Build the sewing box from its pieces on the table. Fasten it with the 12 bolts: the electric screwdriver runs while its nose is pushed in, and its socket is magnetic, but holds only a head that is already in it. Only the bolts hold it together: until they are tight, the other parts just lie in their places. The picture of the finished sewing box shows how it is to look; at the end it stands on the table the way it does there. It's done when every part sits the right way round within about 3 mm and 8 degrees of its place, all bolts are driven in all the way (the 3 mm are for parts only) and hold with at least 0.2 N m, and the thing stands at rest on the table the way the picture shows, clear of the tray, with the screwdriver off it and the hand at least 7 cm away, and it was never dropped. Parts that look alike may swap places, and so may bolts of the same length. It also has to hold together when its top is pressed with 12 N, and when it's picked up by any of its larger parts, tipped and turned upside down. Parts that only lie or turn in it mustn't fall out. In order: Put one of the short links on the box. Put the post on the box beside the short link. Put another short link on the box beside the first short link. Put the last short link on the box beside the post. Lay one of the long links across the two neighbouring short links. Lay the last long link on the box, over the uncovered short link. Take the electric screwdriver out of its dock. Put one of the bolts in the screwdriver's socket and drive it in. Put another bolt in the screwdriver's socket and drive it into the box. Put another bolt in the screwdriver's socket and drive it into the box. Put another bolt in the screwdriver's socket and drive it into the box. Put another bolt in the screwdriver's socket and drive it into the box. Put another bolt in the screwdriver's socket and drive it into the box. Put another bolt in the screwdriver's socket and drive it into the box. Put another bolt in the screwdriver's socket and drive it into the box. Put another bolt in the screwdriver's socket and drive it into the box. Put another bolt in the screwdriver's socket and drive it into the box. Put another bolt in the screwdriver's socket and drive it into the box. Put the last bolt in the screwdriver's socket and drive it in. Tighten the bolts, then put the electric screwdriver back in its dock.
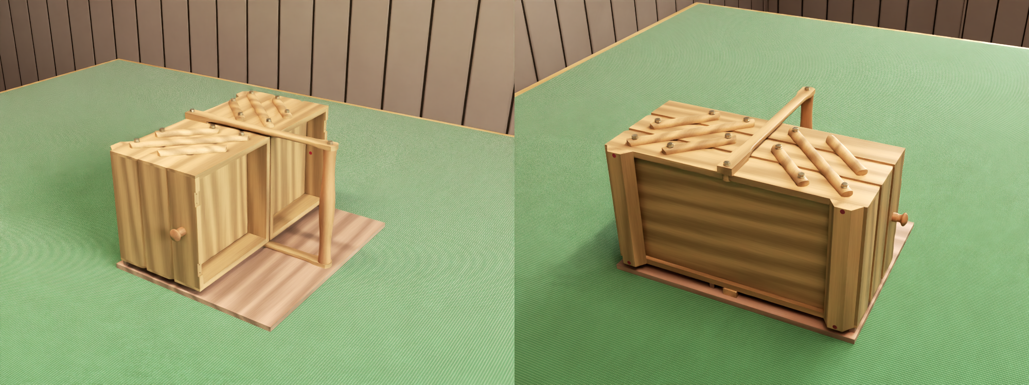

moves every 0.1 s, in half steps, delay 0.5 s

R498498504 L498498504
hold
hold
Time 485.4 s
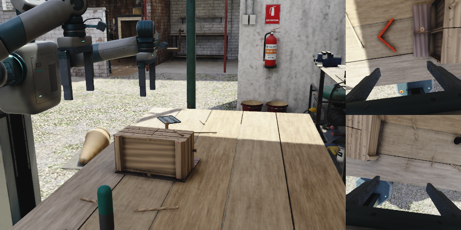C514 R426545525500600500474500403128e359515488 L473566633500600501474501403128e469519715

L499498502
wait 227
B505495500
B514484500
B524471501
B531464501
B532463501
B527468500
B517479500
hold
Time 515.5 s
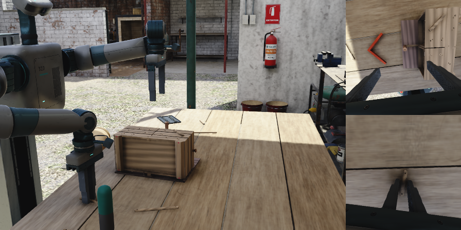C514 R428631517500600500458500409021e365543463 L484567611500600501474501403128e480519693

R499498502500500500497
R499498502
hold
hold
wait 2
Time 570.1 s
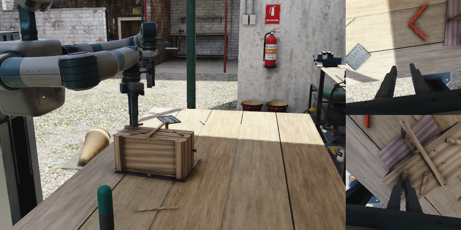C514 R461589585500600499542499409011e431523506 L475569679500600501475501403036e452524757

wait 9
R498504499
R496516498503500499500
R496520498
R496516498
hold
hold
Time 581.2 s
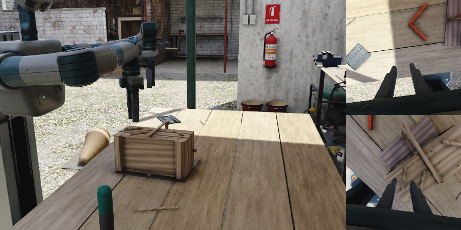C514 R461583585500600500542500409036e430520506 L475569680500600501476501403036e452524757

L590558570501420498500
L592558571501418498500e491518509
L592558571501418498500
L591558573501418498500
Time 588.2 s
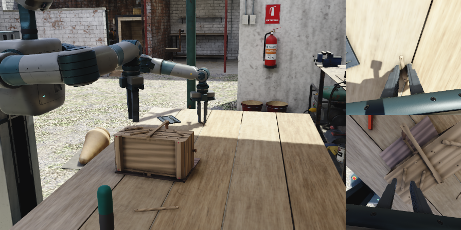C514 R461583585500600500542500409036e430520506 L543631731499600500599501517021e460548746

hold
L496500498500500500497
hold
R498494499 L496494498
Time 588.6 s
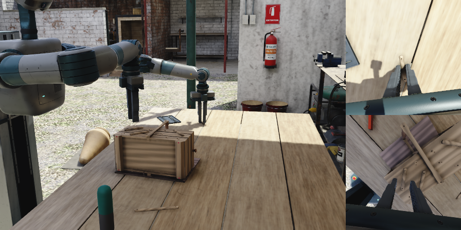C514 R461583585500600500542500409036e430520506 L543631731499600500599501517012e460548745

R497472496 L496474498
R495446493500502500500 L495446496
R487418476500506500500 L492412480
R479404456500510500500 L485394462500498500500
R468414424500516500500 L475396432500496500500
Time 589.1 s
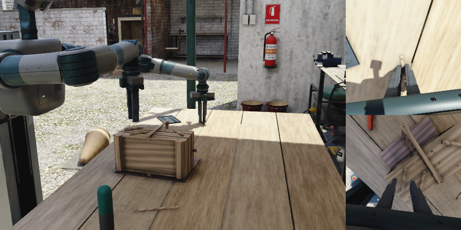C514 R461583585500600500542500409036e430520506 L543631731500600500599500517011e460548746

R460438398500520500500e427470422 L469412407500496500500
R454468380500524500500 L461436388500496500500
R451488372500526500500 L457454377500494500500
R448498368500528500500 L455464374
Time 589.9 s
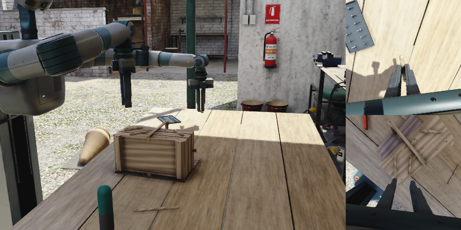C514 R453565565500600501528501404036e415511490 L537609713500600500598500519011e459539749

R449502371498528499500 L457468368500494500500
R449500371500528500500 L457468368500494500500e538488436
R449500371500528500500 L456470370499494502500
R449500371499528502500 L456470370499494502500
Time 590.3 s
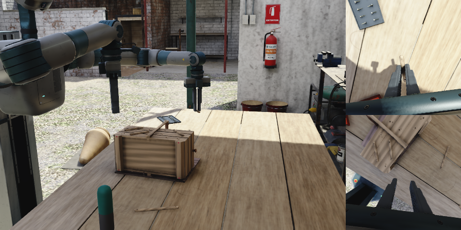C514 R446566544500600501513501401036e396514476 L530604692500600501597500523011e463539744

R449502371497528501500 L456472372
R450502374497528501500 L456470372500494500500
R452500379498526499500 L454470371
R457500397498522499500 L456470370498494499500
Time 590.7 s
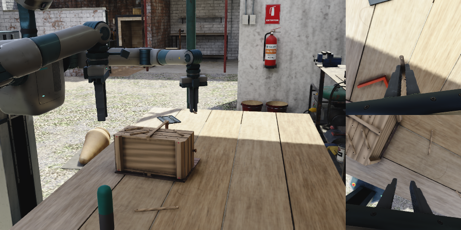C514 R438566523501600501497501400036e376517466 L524599671500600501597499526011e468537735

R466500419498516499500 L456470372497494501500
R480498450497510501500 L457470373497494501500
R489498477 L456472374499494502500
L456472374500494500500e522480391
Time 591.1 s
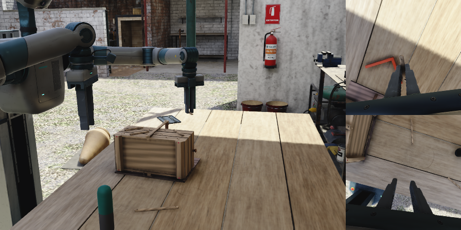C514 R430567503500600500482501402036e358520462 L517595650500600501596500529011e474536722

Re504500502 L456470374
L455468374498494499500e514476384
Re506506501 L455470374
L457468373498494499500
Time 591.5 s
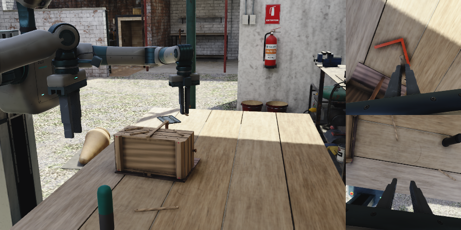C514 R426567492501600500475500403036e350522461 L511591632500600501595500532011e479534707

L459470373
L459470373500494500500
L457470373500494500500
L456472372500494500500
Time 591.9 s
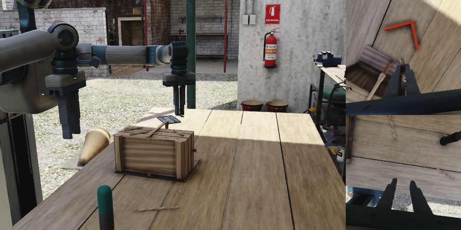C514 R426567492500600500474500403036e349521461 L504586611500600501594500535011e481531689

L456478374498494499500
L460506385
L467536404499496497500
L478558436
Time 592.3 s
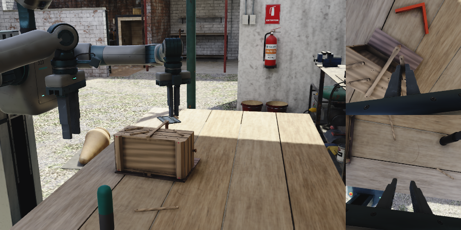C514 R426567491500600500474500403036e350522461 L498582590500600501593500538011e481528669

L488562465498498499500
L494546488
hold
hold
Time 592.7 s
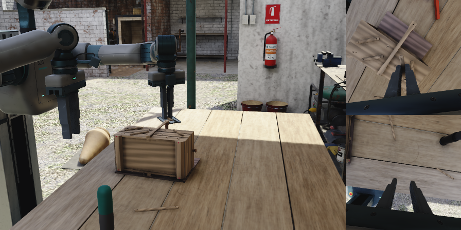C514 R426567491500600500474500403036e350522461 L491580570499600501591500540011e476526650

hold
hold
hold
hold
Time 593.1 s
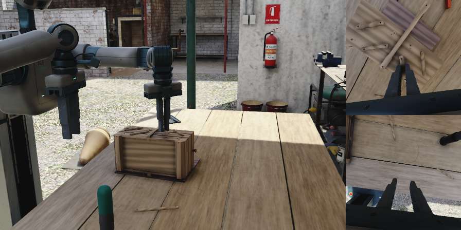C514 R426567492500600500474500403036e350522461 L490589563500600501591500541011e475531646

hold
hold
hold
hold
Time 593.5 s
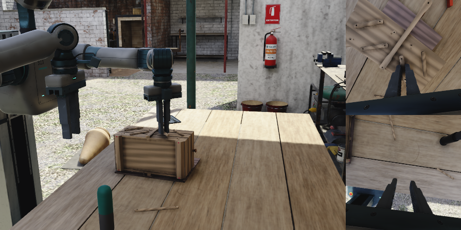C514 R426567492500600500474500403036e350522461 L489590563500600501591500541011e475531646

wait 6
L498502504
L498512504
L500518504498500499500
hold
hold
L499500502
hold
hold
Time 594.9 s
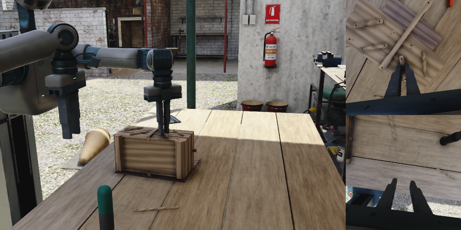C514 R426567492500600500474500403036e350522461 L489591563500600501591500541011e475532647

hold
hold
hold
hold
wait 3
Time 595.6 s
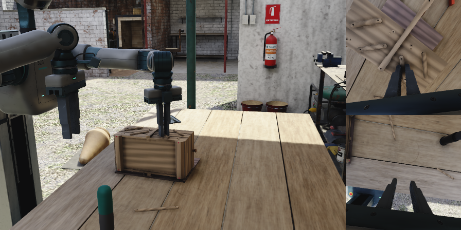C514 R426567492500600500474500403036e350522461 L490592563500600500591500541011e475533647

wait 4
L498498504500500500506
hold
hold
hold
L497496501
L497492501
L497484501
L499474502
L498462504500500500519
L498452504
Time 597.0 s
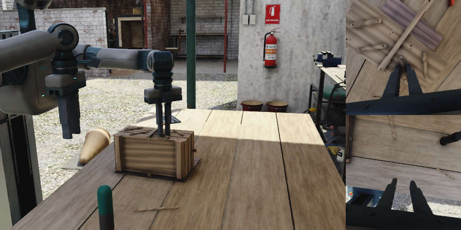C514 R426567492500600500474500403036e350522461 L490592563500600500591500541017e475533647

L496452503
L496466503
hold
hold
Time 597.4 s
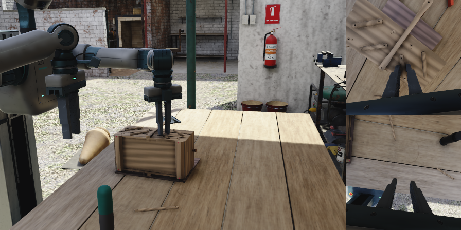C514 R426567492500600500474500403036e350522461 L490589563500600500591500541019e475531647

hold
hold
hold
hold
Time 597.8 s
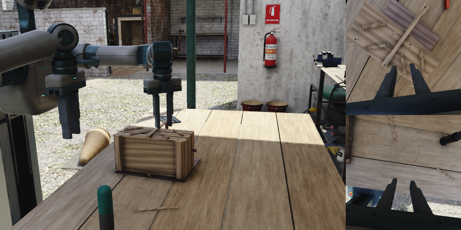C514 R426567492500600500474500403036e350522461 L489583563500600500591500541036e475527646

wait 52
R497504496500508500500
R492518476500524500500
R484536450500544500500
R477556424500566500500
R471568404500582500500
R467578393500592500500
R465580389498596499500
R465580389498598499500
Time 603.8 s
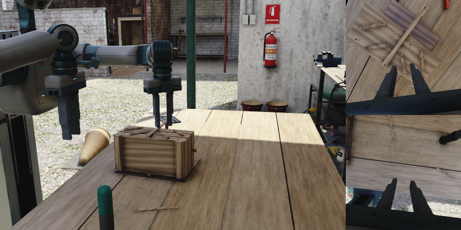C514 R425569489500600500465500406036e348523461 L489583563500600500591500541036e475527646

R464578391498596499500
R466578392498596499500
R467580390498596499500
R467580390498598499500
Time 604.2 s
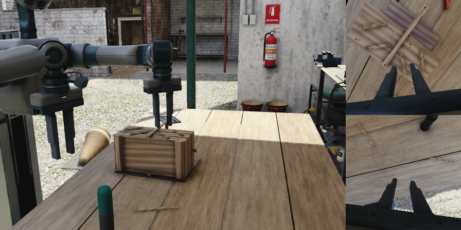C514 R421580474500600501430500429036e337527461 L489583563500600500591500541036e475527646

R465580389498596499500
R465580389497596501500
R467582393496592500500
R472592406496582500500
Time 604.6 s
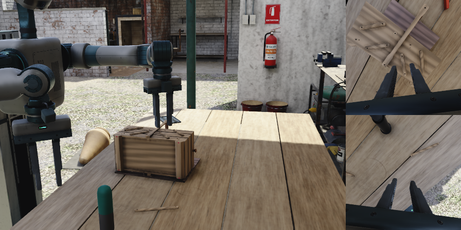C514 R416593456500600501403500475036e330530461 L489583563500600500591500541036e475527647

R478594427496564498500
R487588454498542499500
R493568477
R499540493498508499500
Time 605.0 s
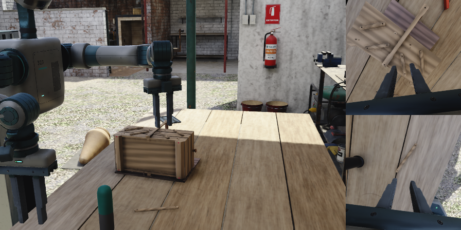C514 R410607438499600501404499529036e329531461 L489583563500600500591500541036e475527647

hold
R499502502
hold
hold
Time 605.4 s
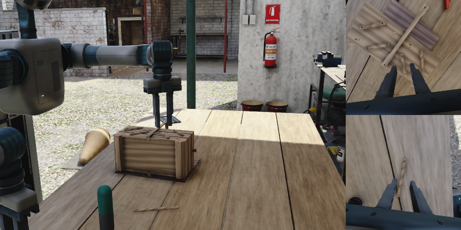C514 R407622426499600500420499560036e332534461 L489583563500600500591500541036e475527647

L499498502
hold
hold
hold
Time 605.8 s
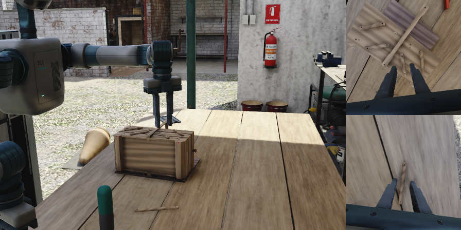C514 R407626426500600500421500561036e333534461 L489583563500600500591500541036e475527647

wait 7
R500500504500500500497
R506508510500498500496
R513518515500494500497
R513526515
R508528511501496498497
R502520505
R498510504500500500497
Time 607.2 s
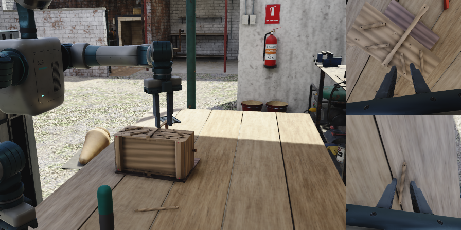C514 R407626426500600500421500561032e333534461 L489583563500600500591500541036e475527647

R496500503
R498496504498500499497
hold
hold
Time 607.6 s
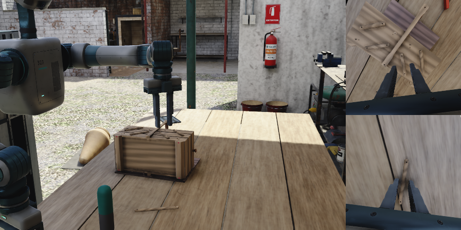C514 R409630428500600500419500559027e335536461 L490583563500600500591500541036e475527647

R497498501500500500500
hold
R499498502
hold
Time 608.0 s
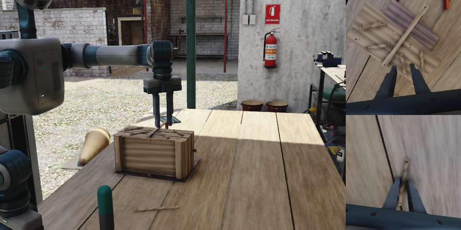C514 R409631428500600500419500559021e335536461 L489583563500600500591500541036e475527647

hold
hold
hold
hold
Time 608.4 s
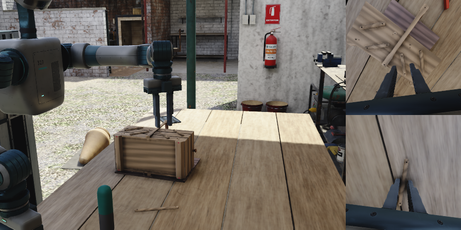C514 R409631428500600500419500559021e335536461 L489583563500600500591500541036e475527647

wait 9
R498498504500500500497
R498500504500500500496
R498500504500500500497
R499498502
R499498502500500500497
hold
R499498502500500500497
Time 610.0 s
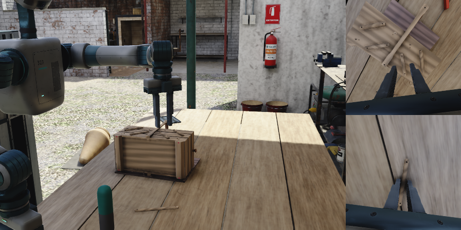C514 R409631428500600500419500559015e335536461 L489583563500600500591500541036e475527647

hold
R498488504 L498488504498500499500
R498464504 L497468505496502500500
R501432512501500498500 L493450510486506502500
